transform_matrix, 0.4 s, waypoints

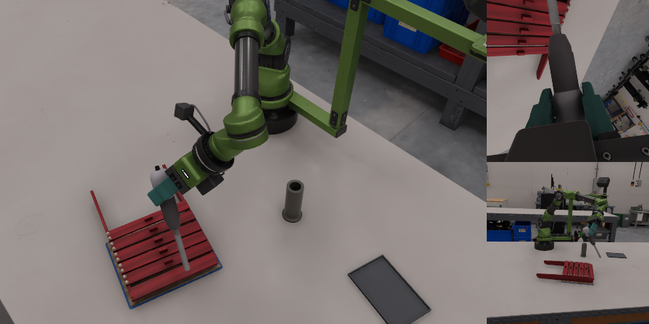R 488 230 254, 46 -48 -74, 88 32 35, 35. Camera 744 731 910, -45 -51 -73, -75 67 0
matrix: -0.070 0.883 0.465 0.488 0.818 0.317 -0.480 0.230 -0.571 0.346 -0.744 0.254; gripper: 0.035

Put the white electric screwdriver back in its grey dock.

matrix: 0.329 0.930 0.161 0.430 0.853 -0.220 -0.474 0.240 -0.406 0.294 -0.866 0.264; gripper: 0.001
